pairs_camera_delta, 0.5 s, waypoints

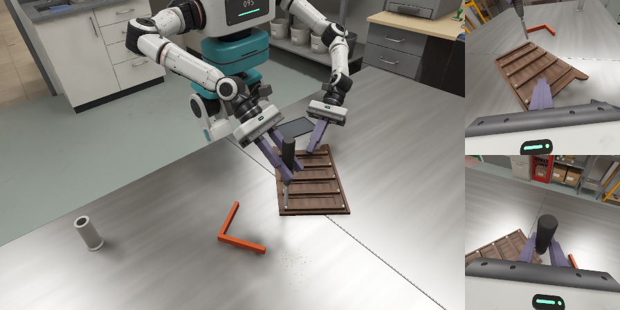R 151 40 765, 60 80 -2, -69 50 -52, 31. L 263 -18 1034, -44 89 -12, -80 -33 50, 0. Base. Camera 703, -8 -77 -64

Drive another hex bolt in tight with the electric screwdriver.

R: position x=+2 y=-42 z=+25 rotation rx=-0.3 ry=+0.0 rz=-0.1 grip=-31 | L: position x=+2 y=+6 z=+9 rotation rx=+0.8 ry=+0.5 rz=-0.3 | base forward=+0 left=+0 turn_left=+0.0
